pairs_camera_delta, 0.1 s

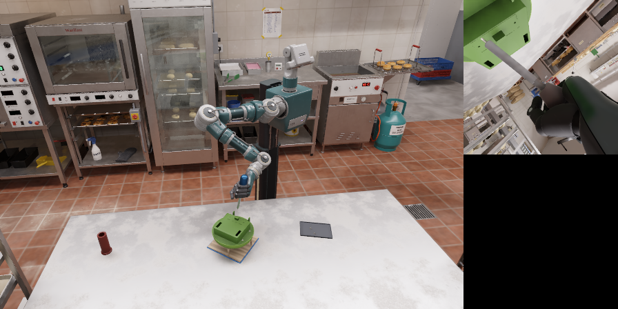R -15 165 1328, -94 22 -24, 32 78 -54, 0, tips 35 63 103, 20 36 69, 5 34 69, -9 31 65, -21 30 63. Base. Camera 1069, -2 -87 -50

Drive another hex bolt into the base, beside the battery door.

position x=-47 y=-6 z=+14 rotation rx=-6.6 ry=+7.5 rz=+0.2 thumb thumb_x=-1 thumb_y=+2 thumb_z=-1 index index_x=+0 index_y=+9 index_z=-15 middle middle_x=-1 middle_y=+12 middle_z=-10 ring ring_x=-1 ring_y=+13 ring_z=-11 little little_x=+1 little_y=+10 little_z=-16
